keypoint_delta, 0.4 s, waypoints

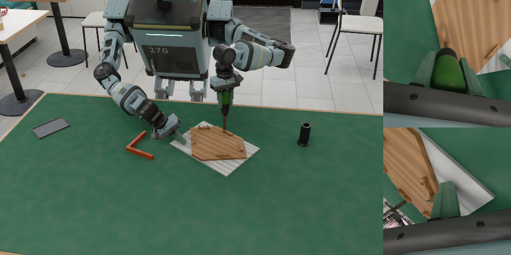R -70 971 1249, 65 76 -3, -76 65 3, 0. L 109 828 1308, 3 99 -10, -92 -1 -39, 36. Base. Camera 1752, -2 59 81, 100 4 0

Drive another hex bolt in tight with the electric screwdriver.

R501505500498502502498502502 L500505500512500505488500495 B500500500
